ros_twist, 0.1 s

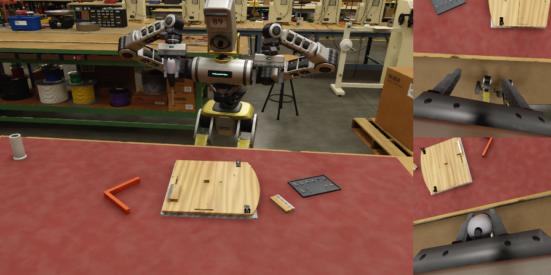R 420 -133 292, 43 5 -90, 13 -99 0, 33. L 363 241 258, 21 -1 -98, -4 -100 0, 89. Base. Camera 1663 329 628, -88 -22 -42, -25 97 0

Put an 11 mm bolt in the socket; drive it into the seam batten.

right_twist: {linear: {x: -0.008, y: -0.021, z: 0.001}, angular: {x: 0.00, y: 0.01, z: -0.04}}
right_gripper: {position: 0.023}
left_twist: {linear: {x: 0.009, y: -0.017, z: -0.001}, angular: {x: 0.00, y: 0.00, z: -0.04}}
left_gripper: {position: 0.089}
cmd_vel: {linear: {x: 0.000, y: 0.000}, angular: {z: 0.54}}
